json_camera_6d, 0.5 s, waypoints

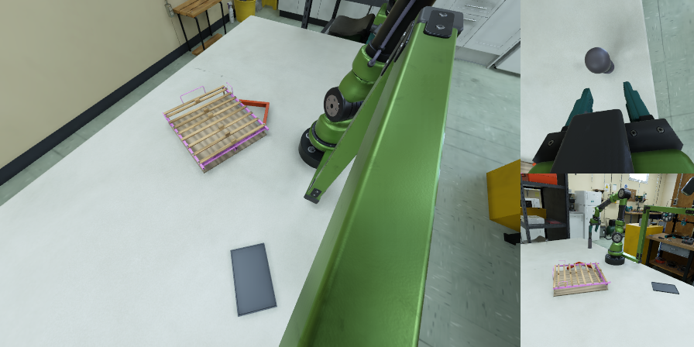R 417 -443 619, 18 19 97, 85 47 -25, 55. Camera 528, 0 -47 -88
{"arm": {"position": [0.417, -0.443, 0.619], "rotation": [0.497, -0.864, 0.078, 0.850, 0.467, -0.246], "gripper": 0.055}}

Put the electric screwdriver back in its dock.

{"arm": {"position": [0.416, -0.443, 0.618], "rotation": [0.501, -0.862, 0.082, 0.849, 0.471, -0.238], "gripper": 0.055}}
